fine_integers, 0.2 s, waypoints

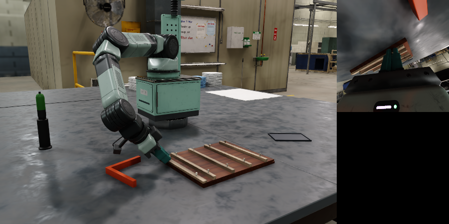R 435 -260 30, -5 69 -72, -94 20 26, 6. Camera 1164 -663 371, -85 48 -22, 50 87 0
43470,-25951,2961,-15295,20966,8897,583

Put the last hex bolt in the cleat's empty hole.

43463,-25956,2983,-15296,20970,8889,2083
